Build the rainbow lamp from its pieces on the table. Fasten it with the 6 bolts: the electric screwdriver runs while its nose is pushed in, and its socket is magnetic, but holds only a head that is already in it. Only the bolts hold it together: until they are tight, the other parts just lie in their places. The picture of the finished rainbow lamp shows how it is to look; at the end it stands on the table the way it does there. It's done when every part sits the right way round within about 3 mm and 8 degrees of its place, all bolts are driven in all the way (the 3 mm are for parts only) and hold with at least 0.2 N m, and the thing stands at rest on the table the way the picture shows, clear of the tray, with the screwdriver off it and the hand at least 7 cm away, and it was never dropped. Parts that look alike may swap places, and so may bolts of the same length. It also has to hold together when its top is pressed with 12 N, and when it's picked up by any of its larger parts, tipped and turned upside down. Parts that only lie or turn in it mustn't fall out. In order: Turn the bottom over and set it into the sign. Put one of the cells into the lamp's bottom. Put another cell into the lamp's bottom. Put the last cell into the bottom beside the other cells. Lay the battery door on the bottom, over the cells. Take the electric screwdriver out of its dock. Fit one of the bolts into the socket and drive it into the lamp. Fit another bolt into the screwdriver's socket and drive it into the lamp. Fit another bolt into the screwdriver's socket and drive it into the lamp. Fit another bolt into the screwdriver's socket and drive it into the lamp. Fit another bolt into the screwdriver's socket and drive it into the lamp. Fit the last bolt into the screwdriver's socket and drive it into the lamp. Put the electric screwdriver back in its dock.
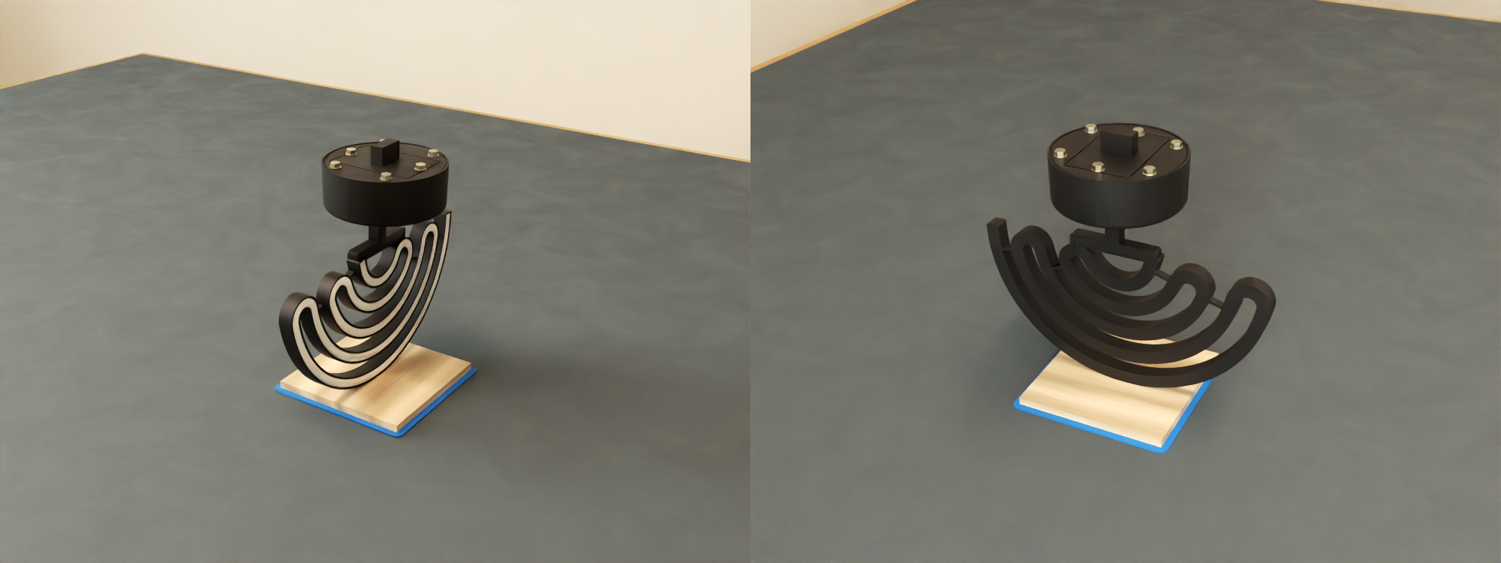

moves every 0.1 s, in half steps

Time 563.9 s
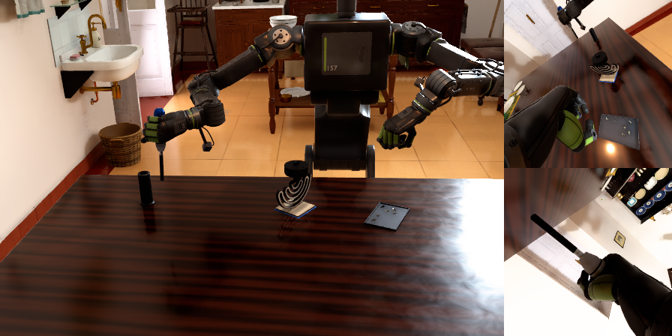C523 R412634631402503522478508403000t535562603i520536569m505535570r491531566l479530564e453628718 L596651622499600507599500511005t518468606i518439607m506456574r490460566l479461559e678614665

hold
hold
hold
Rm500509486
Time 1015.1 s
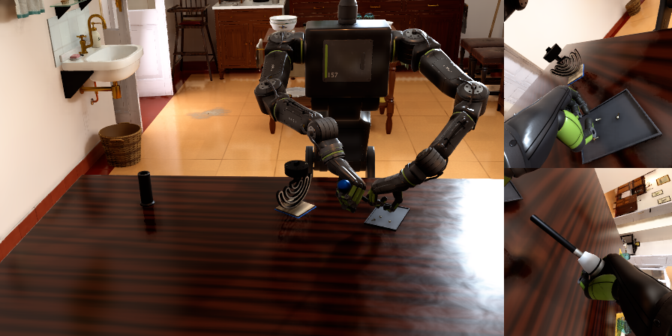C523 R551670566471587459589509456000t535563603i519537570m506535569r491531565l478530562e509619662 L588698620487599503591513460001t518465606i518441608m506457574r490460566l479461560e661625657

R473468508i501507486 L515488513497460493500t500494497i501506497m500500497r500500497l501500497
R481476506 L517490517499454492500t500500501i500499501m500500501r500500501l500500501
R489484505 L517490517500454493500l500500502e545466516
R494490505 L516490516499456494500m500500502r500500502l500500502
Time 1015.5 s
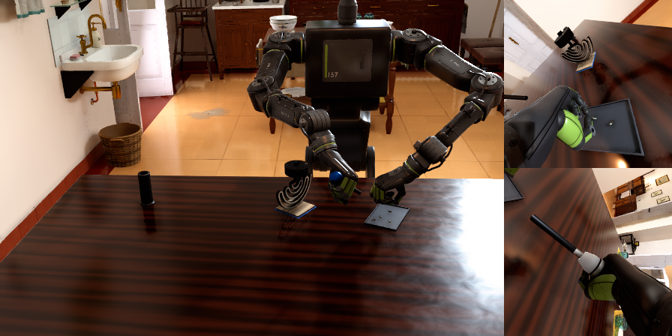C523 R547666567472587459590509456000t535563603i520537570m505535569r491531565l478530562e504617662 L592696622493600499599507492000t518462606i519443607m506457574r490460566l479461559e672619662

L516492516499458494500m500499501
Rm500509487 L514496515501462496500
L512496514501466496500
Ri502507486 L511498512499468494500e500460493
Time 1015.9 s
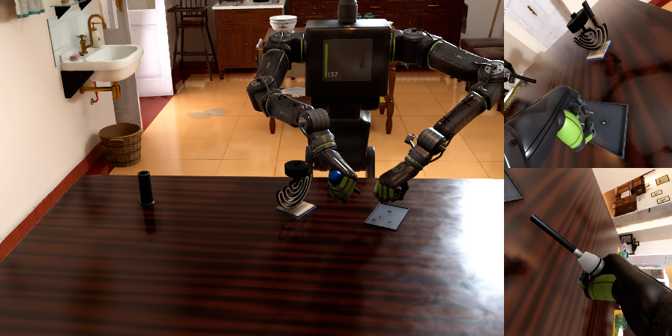C523 R546665567472587460589509456000t535563603i520537570m505535569r491531565l478530562e504617662 L596696625497600497598503521000t518464607i519442608m506456574r490460566l479461560e678611663

L506500512500474497500
L505504511500480497500
Rl501510486 L506510509501484496500
L503510507501488498500
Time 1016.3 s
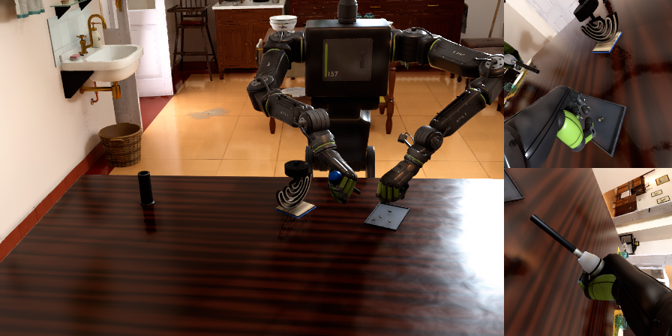C523 R546665567472587460589509456000t535563603i520537569m505535569r491531565l478530563e504617662 L598697627500600497593501537000t518464607i519442608m506456574r490460566l479461560e678608663

L502508504500492500500
Rm501509486 L500506503e495502497
hold
hold
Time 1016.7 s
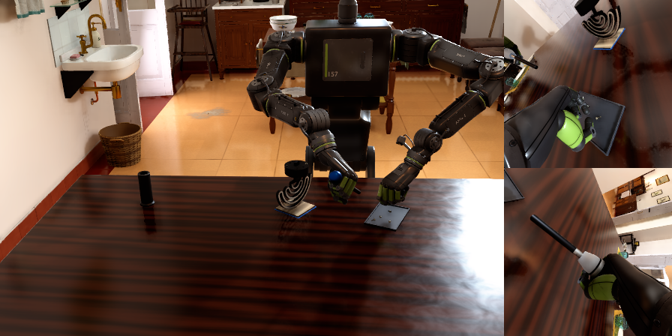C523 R547665567472587460590509456000t535563603i520537569m506535569r491531565l479530563e504617662 L598699627500600497592501540000t518464607i519442608m506456574r490460566l479461560e678609663

L498498503
Ri501507487
hold
Rm500509486l500509485
hold
hold
hold
Rm499509486
hold
hold
Rl500509486
hold
hold
hold
hold
Rm500509486
Ri500507486
hold
hold
Ri501507486
hold
hold
hold
hold
hold
Rm501509486
hold
hold
hold
hold
hold
Ri502507486
Rm500509486
hold
Ri501507486
hold
hold
Rl500509485
Rm499509486
hold
hold
hold
hold
hold
hold
hold
Rm500509487
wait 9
Rm501509486
hold
hold
hold
hold
hold
Rm500509486
hold
hold
hold
Rr499511490
hold
Rm499509486
hold
hold
hold
hold
hold
hold
hold
Rm500509487r499511491
hold
hold
hold
Rr498511491
Rl501510485
hold
hold
hold
hold
Rr499511491
Rm501509486
hold
Ri500507486l500509486
hold
hold
Ri501507486m500509486
hold
hold
hold
hold
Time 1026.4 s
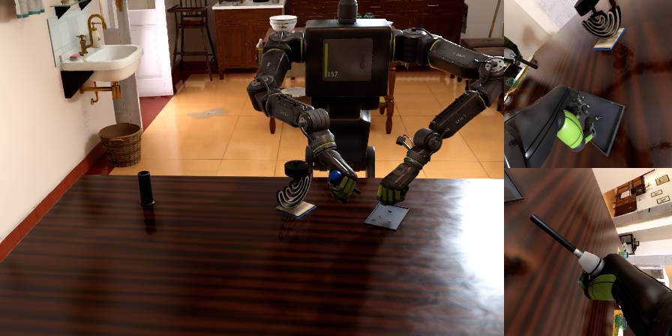C523 R547665567472587460590509456000t535563603i520537570m506535569r491531565l479530563e504617662 L598699627500600497592501540000t518464607i519442608m506456574r490460566l479461560e678610663

L497506508
L495518511
Rm499509486 L494524513
Rl500509486 L494522513
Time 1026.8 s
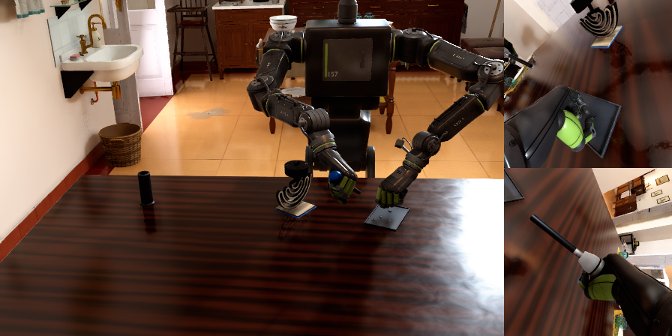C523 R546665567472587460590509456000t535563603i520537570m506535569r491531565l479530563e504617662 L598702628500600497592501540000t518464607i519442608m506456574r490460566l479461560e678613664

L496518509
L498514506t500499500i500502500
L498508503t500497499i500502499m500500499r500500499l500500499
L499506502t500497498i500503498m500500497r500500497l500500497
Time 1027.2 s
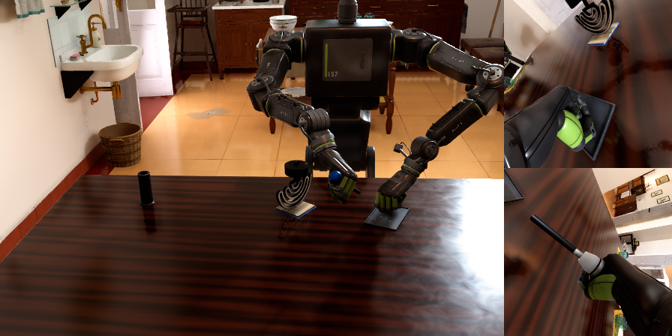C523 R546665567472587460590509456000t535563603i520537570m505535569r491531565l478530563e504617662 L597706629500600497592501540000t518463606i519443608m506456574r490460566l479461560e677615664

L499502502t500497498
Rm500509486 Lt500498499i500502499m500500497r500500497l501500497
Ri502507486 Li500501500m500500497r500500497l501499498
Lm500500497r500500497l500499498
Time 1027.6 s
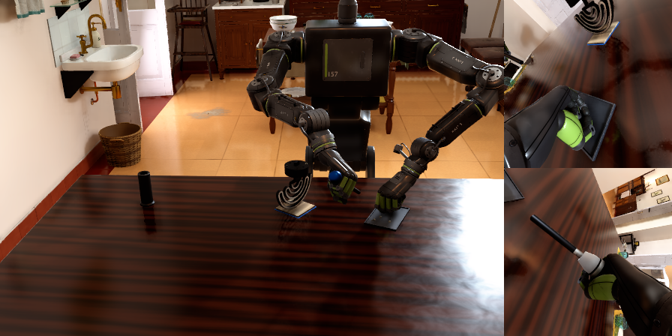C523 R546665567472587460589509456000t535563603i520537570m505535569r491531565l478530563e504617662 L597707629500600497592501540000t518460605i519445606m506456570r490460562l479461556e677616664

Lm500500497
Lt500499500i500501500m500500497r500499498l500499498
hold
hold
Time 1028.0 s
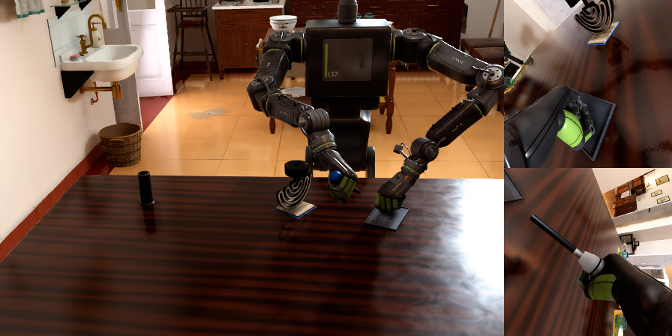C523 R546665567472587460590509456000t535563603i520537570m505535569r491531565l478530563e504617662 L597707629500600497592501540000t518460605i519446606m507456567r490459560l479459554e677616664

Ri501507486
Lt500499500i500501500
hold
hold
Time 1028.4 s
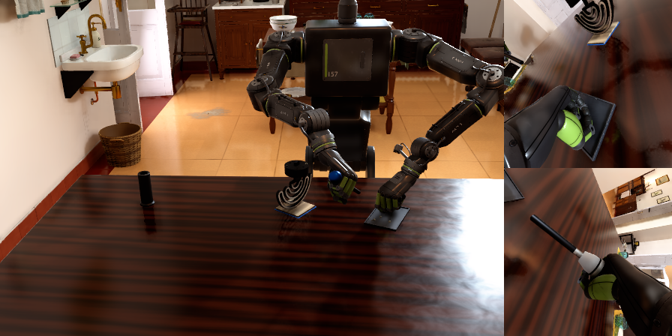C523 R546665567472587460590509456000t535563603i520537570m505535569r491531565l478530563e504617662 L597707629500600497592501540000t518459605i519446607m507456567r490459559l479459553e677616664

Rm501509486
Li500502500
hold
hold
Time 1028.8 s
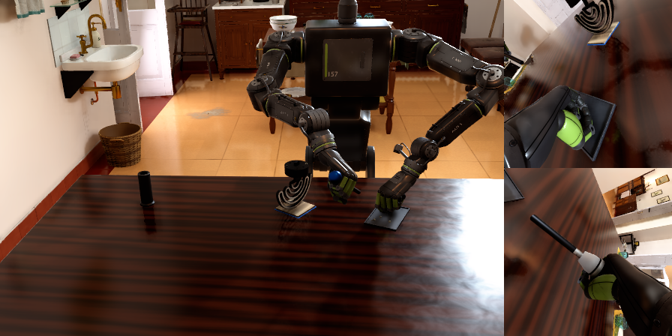C523 R546665567472587460589509456000t535563603i520537570m506535569r491531565l478530563e504617662 L597706629500600497592501540000t518460605i519446607m507456566r490459559l479459553e677616664

Lt500498499
hold
Rm500509487
hold
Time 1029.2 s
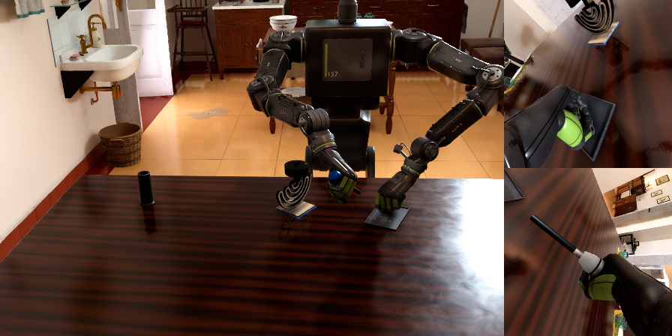C523 R546665567472587460589509456000t535563603i520537570m506535569r491531565l478530563e504617662 L597706629500600497592501540000t518460605i519446607m507456566r490459559l479459553e677616664

hold
L500498503498502499500
L500496503
Rm499509486 L498496503501512498500
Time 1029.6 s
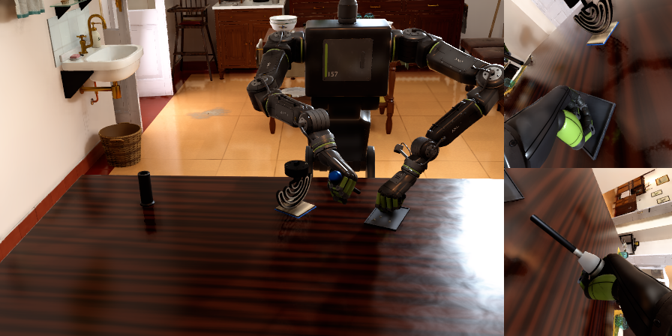C523 R547665567472587460590509456000t535563603i520537570m506535569r491531565l478530563e504617662 L597706629501600497593501538000t518459605i519446607m507456566r490459559l479459553e677615664

L498496503501524498500e472458471
L500496500500528500500e478472480
R498496503r499511490 L499498502500528500500
L498496503500532500500
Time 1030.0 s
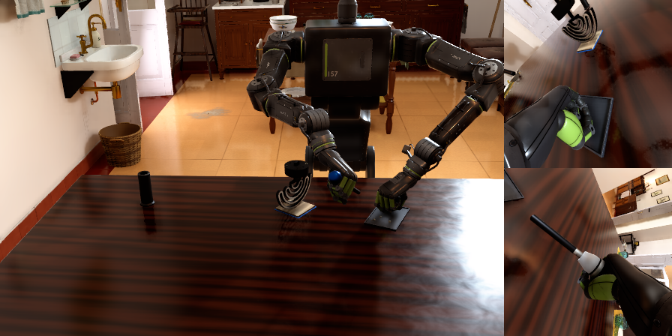C523 R546665567472587460589509456000t535563603i520537570m505535569r491531565l478530563e504617662 L597706629501600497598500517000t518459605i519446607m507456566r490459559l479459553e673611660

L501498506500534500500
L499496504499536502500
L498498503500536500500
L499498502500536500500i500502499
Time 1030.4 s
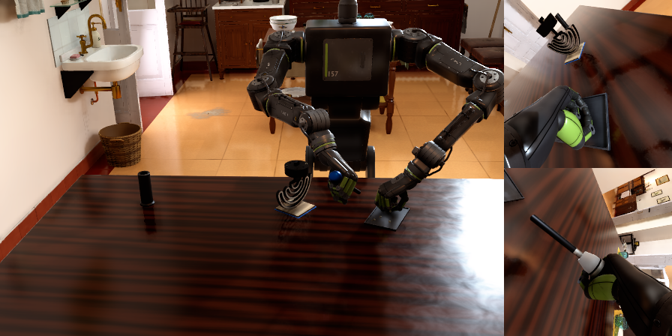C523 R547665567471587460589509456000t535563603i520537570m505535569r491531565l478530563e504617662 L597706629499600497600500490000t518459605i519446607m507456566r490459559l479459553e674618662

Rm500509486 L499496502500536500500e481514492
Rr498511491 L500496503500536500500
L500496500499536502500
L500498503500536500500
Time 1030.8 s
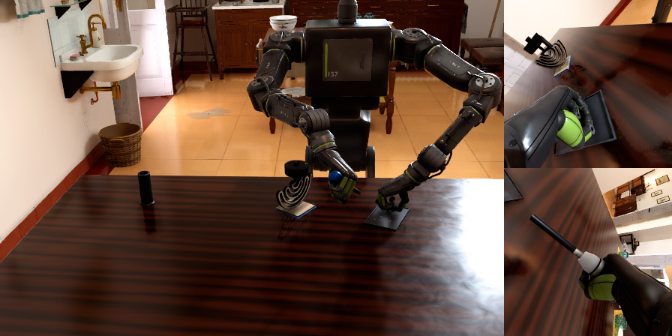C523 R546665567472587460590509456000t535563603i520537570m505535569r491531565l478530563e504617662 L598706629498600497593501463000t518459605i519446607m507456566r490459559l479459553e671621661

L500498503498536499500
L499498502498534499500
L499498502500534500500e465502483
Ri500507485 L499498502500536500500t500498500
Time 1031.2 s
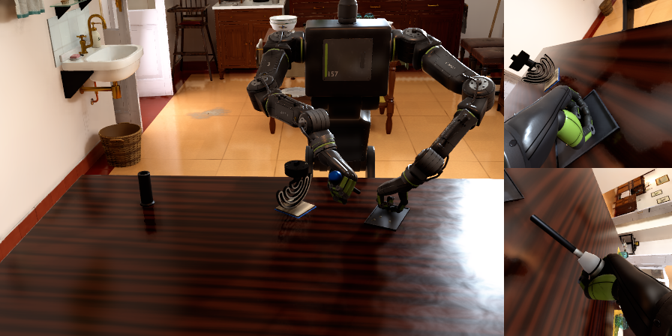C523 R546665567472587459589509456000t535563603i520537570m505535569r491531565l478530563e504617662 L598706629497600498580501439000t518459605i519446607m507456566r490459559l479459553e665622658

L502498501500536497500
Rm501509487 L500498503501534498500
L499496502500534500500i501503498
Rr499511491 L500498503500536500500t500498499
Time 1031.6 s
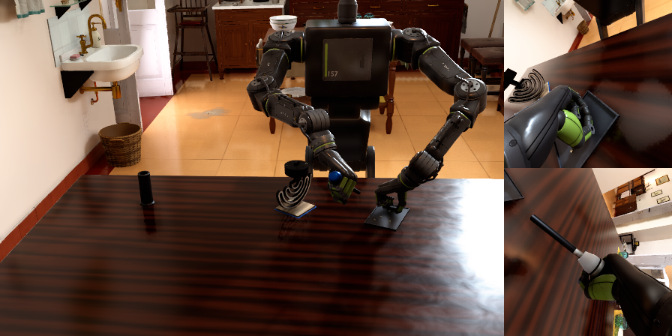C523 R546666567472587460590509456000t535563603i519537569m506535569r491531565l478530563e504617662 L598706629497600499560501420000t518459606i519446608m507456566r490459559l479459553e658623656

Ri501507486 L500498503498536499500
Rl500509485 L500498503498536499500
L499496502500536500500
L502498501501534498500e460496487
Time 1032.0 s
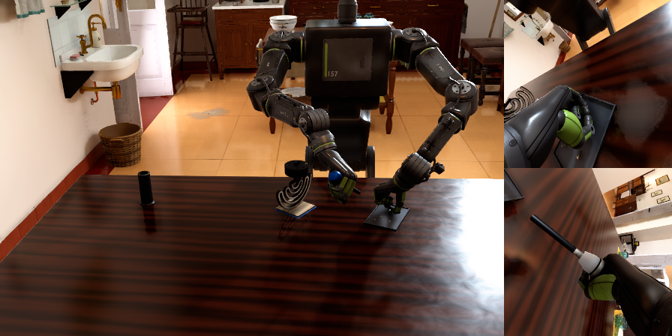C523 R546665567472587460590509456000t535563603i520537570m506535569r491531565l478530562e504617662 L598706629496600500536501407000t518459606i519446607m506456566r490459559l479459553e651624654

Rm500509486 L502498501501534498500
L500496503498536499500
L499496502498536499500
L500498503500532500500t500499500i500502499
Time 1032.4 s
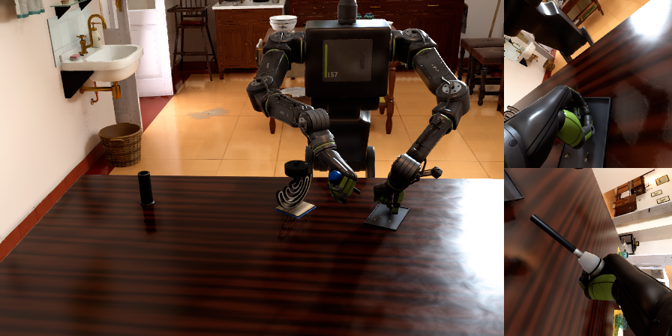C523 R546665567472587459590509456000t535563603i520537570m506535569r491531565l478530562e504617662 L598706629497600500510501400000t518459606i519446607m506456566r490459559l479459553e644623652

Ri502507486 L500498503500526500500t500499500i500501500
L500498503500520500500t500502500i500498500
L500498503t500504500i500496500
Rm499509487 L499496504
